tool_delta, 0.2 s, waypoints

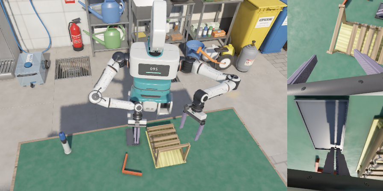R 7 1370 895, -1 83 -56, 100 0 -2, 6. L 325 1115 803, -13 95 -28, -58 16 80, 116. Base. Camera 1395, 3 71 71, 100 -4 0

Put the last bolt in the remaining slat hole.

R488502487499502504494 L500500500 B500500500
